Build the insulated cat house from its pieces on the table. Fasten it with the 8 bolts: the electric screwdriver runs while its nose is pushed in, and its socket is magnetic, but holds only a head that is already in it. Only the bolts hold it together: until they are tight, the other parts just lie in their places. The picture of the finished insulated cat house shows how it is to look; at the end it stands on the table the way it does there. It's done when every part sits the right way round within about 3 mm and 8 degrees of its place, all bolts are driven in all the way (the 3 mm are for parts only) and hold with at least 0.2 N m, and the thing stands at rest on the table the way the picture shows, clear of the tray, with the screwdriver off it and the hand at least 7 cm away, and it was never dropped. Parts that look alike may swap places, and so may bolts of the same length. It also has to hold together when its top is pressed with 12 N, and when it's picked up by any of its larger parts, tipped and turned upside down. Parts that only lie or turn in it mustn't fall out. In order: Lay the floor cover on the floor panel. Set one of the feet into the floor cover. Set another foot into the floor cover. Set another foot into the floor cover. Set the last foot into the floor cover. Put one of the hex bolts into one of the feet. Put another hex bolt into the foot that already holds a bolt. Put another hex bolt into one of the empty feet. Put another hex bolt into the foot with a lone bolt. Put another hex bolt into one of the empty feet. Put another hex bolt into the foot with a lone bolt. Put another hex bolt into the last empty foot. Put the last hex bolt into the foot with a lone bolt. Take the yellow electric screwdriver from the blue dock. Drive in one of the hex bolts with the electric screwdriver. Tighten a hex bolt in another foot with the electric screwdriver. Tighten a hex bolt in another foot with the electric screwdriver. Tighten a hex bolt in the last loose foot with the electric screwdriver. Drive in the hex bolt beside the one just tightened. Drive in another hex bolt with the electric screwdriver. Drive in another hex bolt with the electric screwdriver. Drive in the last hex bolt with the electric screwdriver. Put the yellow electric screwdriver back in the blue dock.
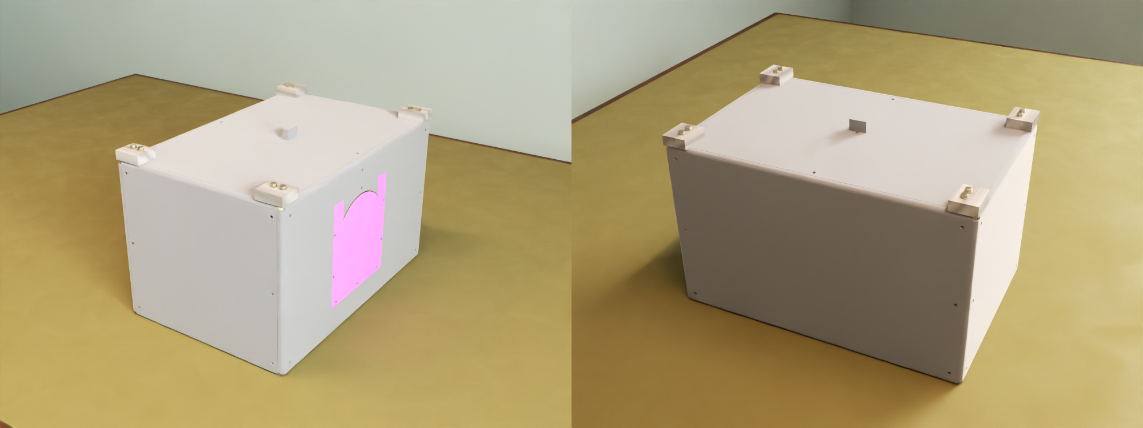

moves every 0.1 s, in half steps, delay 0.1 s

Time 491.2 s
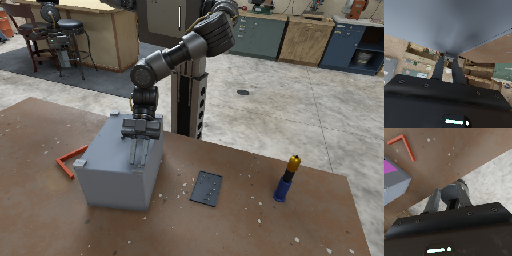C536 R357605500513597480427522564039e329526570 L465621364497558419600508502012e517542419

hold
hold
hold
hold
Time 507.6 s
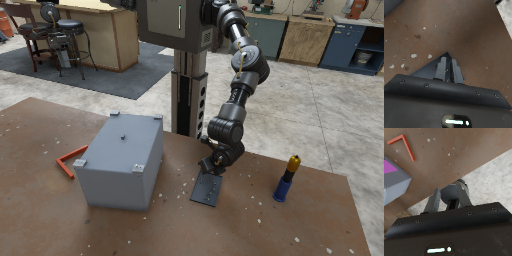C536 R357605500513597480427522564039e329525570 L520665402476587543587500549012e549565422

hold
hold
hold
L500500500
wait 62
L500502500500504500500
L498506499500508500500
L497508497500512500500
L497510497500512500500
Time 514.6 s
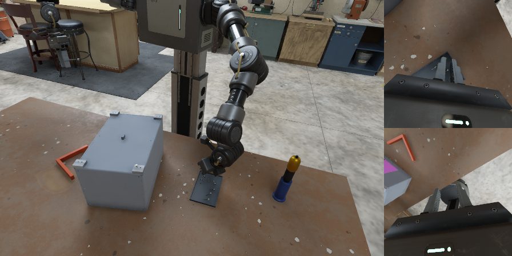C536 R358605500513597480427522564039e329525570 L520666401477587544589500546012e545566422

L497510497500514500500
L498512499500514500500
L500512497500512500500
L498512499500508500500
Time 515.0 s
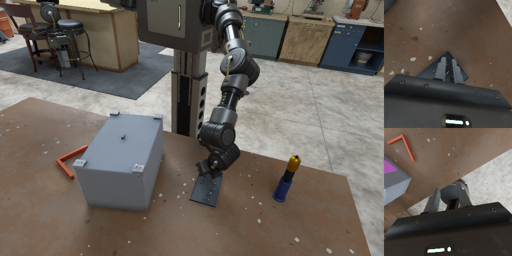C536 R357605500513597480427522564039e329525570 L519668401482587547593500537012e538569422

L498510499500504500500
L500510500
L500510500
hold
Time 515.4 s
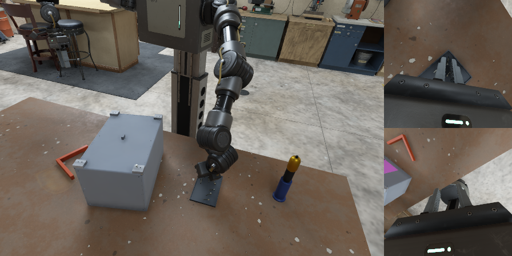C536 R357605500513597480427522564039e329525570 L519670401483586547594500534012e536571423

L500504500
L500504500
L500500500
hold
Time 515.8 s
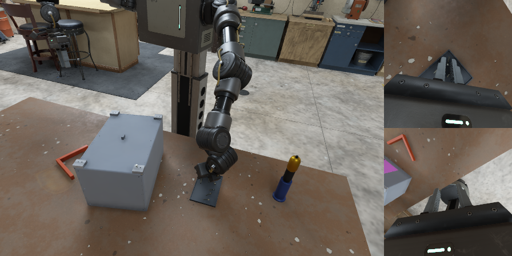C536 R357605500513597480427523564039e329525570 L519671401483587547594500535012e535571423

hold
hold
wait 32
L502500501500500500488
hold
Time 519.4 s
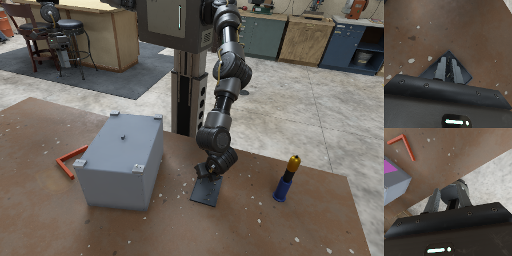C536 R357605500513597480427522564039e329525570 L519671401483587547594500535012e535571423

hold
L500500500
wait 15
L500498500
L500492500
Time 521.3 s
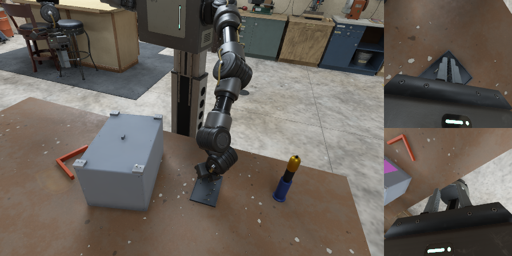C536 R357605500513597480427522564039e329525570 L519671401483586547594500535006e535571423

L498482499497502503500
L493466496495508509500
L485450493493516518500
L477434486488526527500
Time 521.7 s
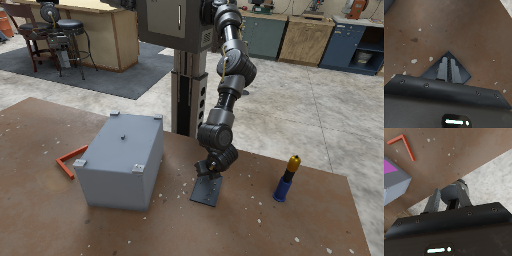C536 R357605500513597480427522564039e329525570 L518666400481587546595505531006e541564421

L468422482482536537500
L461414475474544546500
L453410472468550551500
L452410470464552553500
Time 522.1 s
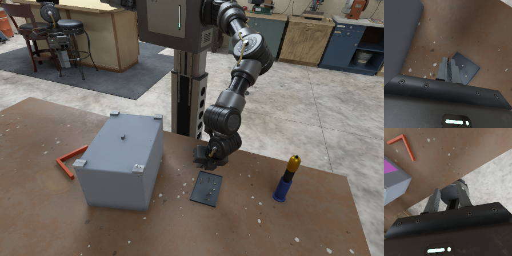C536 R357605500513597480427523564039e329525570 L511650396469586539594534501006e554551420

L451410472461552550500
L453410472459550549500
L452412470456550547500
L449420468452548546500
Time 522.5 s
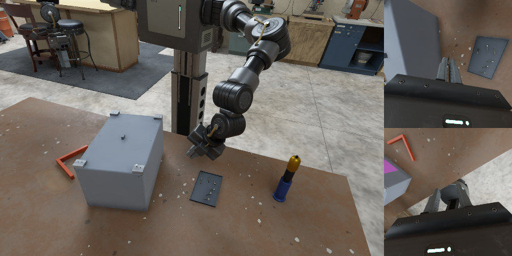C536 R357605500513597480427523564039e329525570 L501631390451582530570557456006e563541422

L443432465450548544500
L434450461449546543500
L423466454444544542500
L417482449441540539500
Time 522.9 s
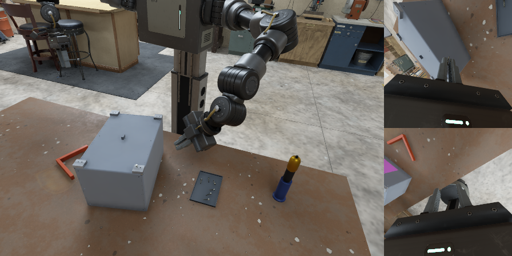C536 R358605500513597480427522564039e329525570 L489618382436574520530549418006e563539422

L419494451442536535500
L426500457449532530500
L443502465457524524500
L459502474467516517500
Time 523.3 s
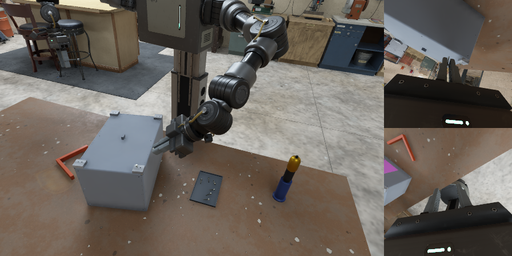C536 R357605500513597480427522564039e329525570 L473616373423563512498517401006e555545420

L474502484481508510500
hold
hold
L500500500500500500500
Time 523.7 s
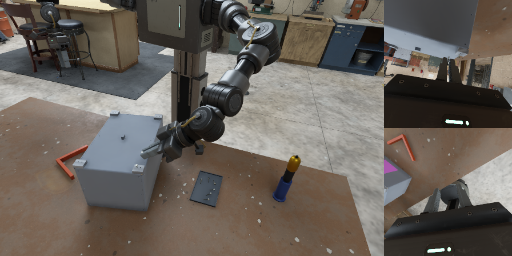C536 R357605500513597480427522564039e329525570 L468617370420559509492505400006e553547420

hold
hold
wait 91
L500500500
L500500497
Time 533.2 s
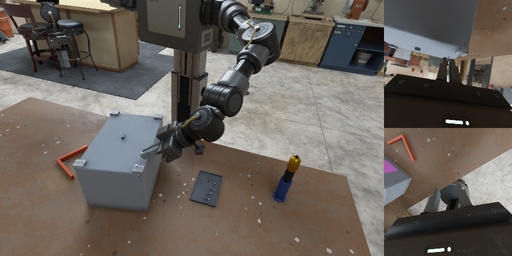C536 R357605500513597480427522564039e329525570 L468617370420559509492505400006e553547420

L499500494
L499500492
L499502489
L499502489
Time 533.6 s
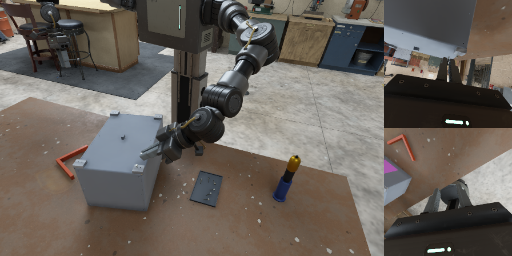C536 R357605500513597480427522564039e329525570 L468617368420559509492505400006e551548419

L500502487
L499500489
L499500489
L497500487
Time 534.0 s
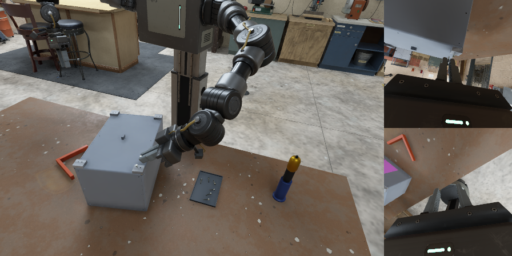C536 R357605500513597480427522564039e329525570 L468617366420559509492505400006e548549419

L499502489
L499504492
L499508494
L498510496
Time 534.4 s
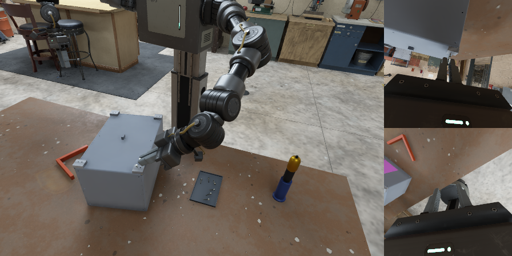C536 R357605500513597480427522564039e329525570 L468618364420559509492505400006e546550419

L500508497
L501506498
hold
L500504500
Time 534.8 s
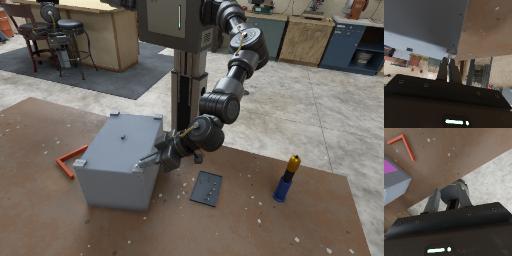C536 R357605500513597480427522564039e329525570 L468620363420559509492505400006e545552419

L500504500
L500504500
L500504500
hold
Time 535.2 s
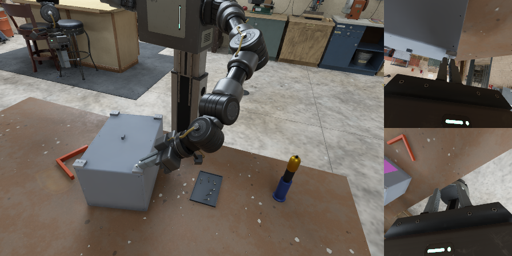C536 R357605500513597480427522564039e329525570 L468620363420559509492505400006e545552419

L500504500
L500504500
hold
L502502501
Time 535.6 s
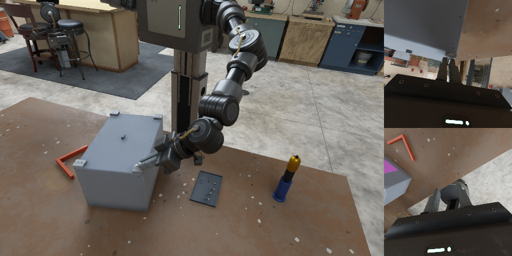C536 R357605500513597480427522564039e329525570 L467621363420559509492505400006e544553419

L502502501
hold
hold
L500500500
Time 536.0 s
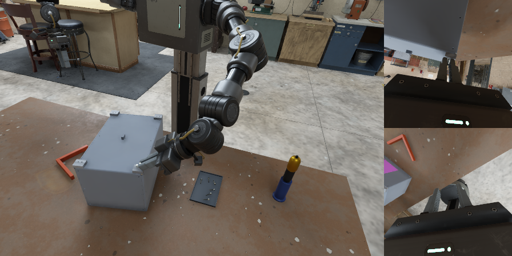C536 R357605500513597480427522564039e329525570 L468621363420559509492505400006e544553419

hold
hold
hold
hold
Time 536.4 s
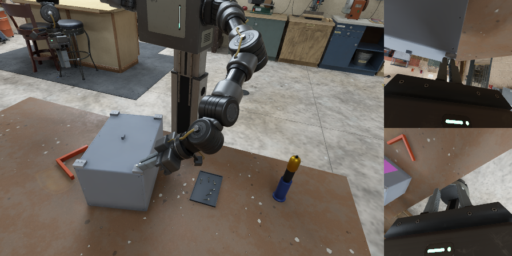C536 R357605500513597480427522564039e329525570 L468622363420560509492505400006e544553419

hold
hold
hold
hold
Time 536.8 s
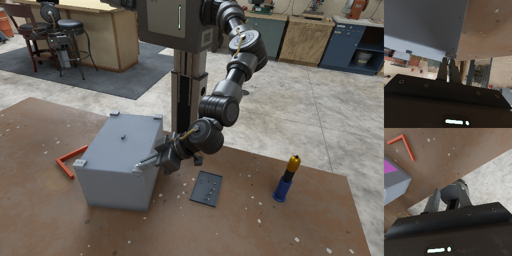C536 R357605500513597480427522564039e329525570 L468622363420560509492505400006e544553419

hold
hold
hold
hold
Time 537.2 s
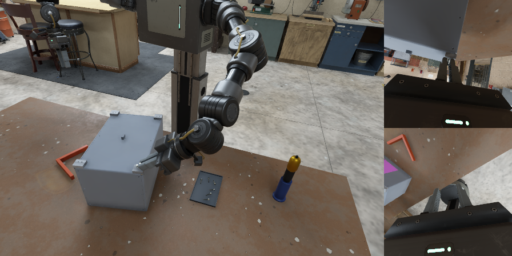C536 R357605500513597480427522564039e329525570 L468622363420559509492505400006e544553419

hold
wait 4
L500500500500500500514
L500500500500500500506
hold
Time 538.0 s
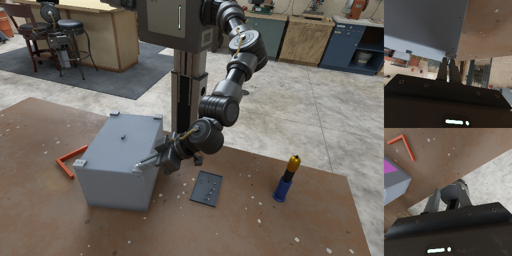C536 R357605500513597480427522564039e329525570 L468622363420560509492505400007e544553419

hold
hold
hold
hold
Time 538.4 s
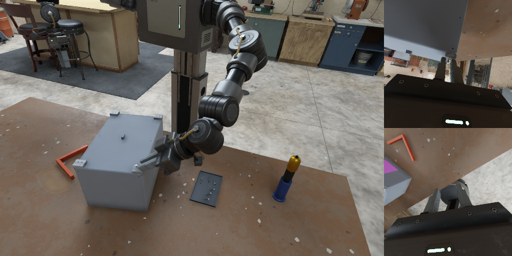C536 R357605500513597480427522564039e329525570 L468622363420560509492505400012e544553419

hold
hold
hold
hold
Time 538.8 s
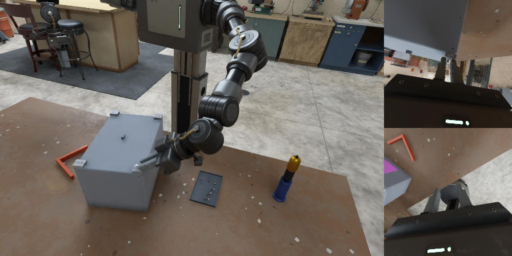C536 R357605500513597480427522564039e329525570 L468622363420560509492505400012e544553419

hold
hold
hold
hold
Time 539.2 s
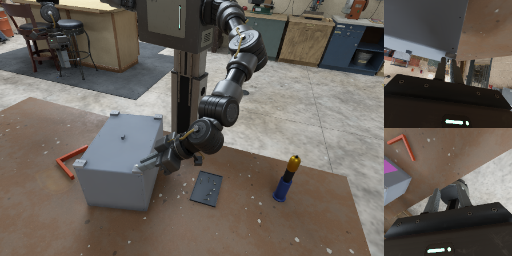C536 R357605500513597480427522564039e329525570 L468622363420559509492505400012e544553419

hold
hold
hold
hold
